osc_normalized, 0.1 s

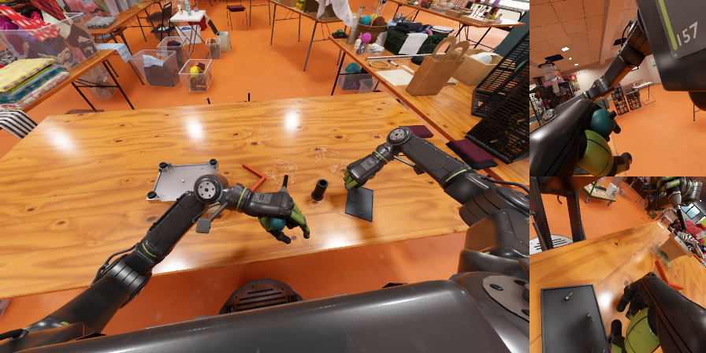R 428 -397 52, -1 4 -100, -26 96 5, 4, tips 17 33 106, 18 61 108, 6 43 74, -10 40 66, -21 39 59. L 229 -102 206, -47 -52 -72, 7 79 -61, 19, tips 15 -23 124, 15 -71 125, 6 -43 74, -9 -37 71, -21 -33 68. Base. Head -8 52. Camera 97 -13 612, 61 -8 -79, -14 -99 0

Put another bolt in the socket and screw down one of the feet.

[-0.006, 0.002, -0.003, 0.002, 0.001, 0.014, 0.90, 0.000, 0.000, 0.000, 0.000, 0.000, 0.000, 0.000, 0.000, 0.000, 0.000, 0.000, 0.000, 0.000, 0.000, 0.000, 0.000, 0.000, 0.000, 0.000, 0.000, 0.000, 0.61, 0.000, 0.000, 0.000, 0.000, 0.000, 0.000, 0.000, 0.000, 0.000, 0.000, 0.000, 0.000, 0.000, 0.000, 0.000, 0.000, 0.000, 0.000, 0.000, 0.000]
